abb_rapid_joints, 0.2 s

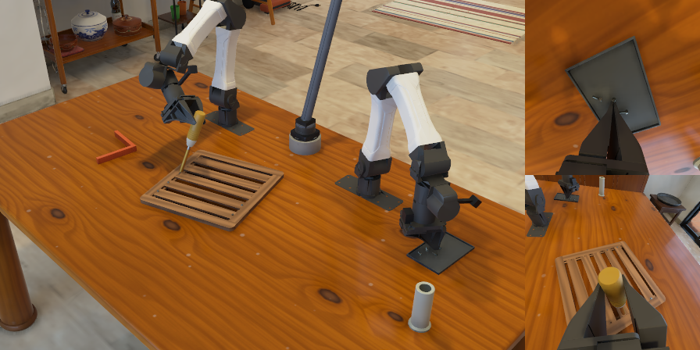R joints 8 -11 127 34 39 104, 335 -102 184, 20 81 -55, 95 -3 31, 31. L joints -64 7 122 51 90 -103, 148 580 15, 0 0 -100, 62 78 0, 2. Camera 1321 1198 1026, -58 -61 -54, -72 69 -2
T_ROB_R: MoveAbsJ [7.6,-10.6,127.3,34.0,38.9,104.1], vmax, fine, tool0;
T_ROB_R: g_MoveTo 31.2;
T_ROB_L: MoveAbsJ [-64.1,7.1,122.0,50.9,90.1,-102.7], vmax, fine, tool0;
T_ROB_L: g_MoveTo 1.5;

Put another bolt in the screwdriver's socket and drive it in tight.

T_ROB_R: MoveAbsJ [3.9,-4.3,121.6,40.9,33.4,100.7], vmax, fine, tool0;
T_ROB_R: g_MoveTo 21.2;
T_ROB_L: g_MoveTo 0.0;
